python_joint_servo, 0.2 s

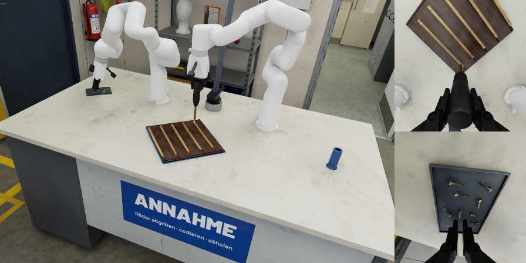R joints 7 44 -85 147 86 52 79, 145 -716 44, 23 -19 -96, 66 75 1, 8. L joints 61 -13 2 130 0 64 63, 240 -28 231, 1 2 -100, -1 -100 -2, 35. Camera 1533 415 805, -81 -26 -52, -35 93 7
right.servo_j([0.128, 0.763, -1.486, 2.572, 1.500, 0.902, 1.380])
right.gripper.move(0.008)
left.servo_j([1.072, -0.220, 0.037, 2.262, -0.006, 1.112, 1.107])
left.gripper.move(0.035)

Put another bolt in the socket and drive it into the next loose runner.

right.gripper.move(0.009)
left.servo_j([1.072, -0.220, 0.037, 2.263, -0.006, 1.111, 1.106])
left.gripper.move(0.000)
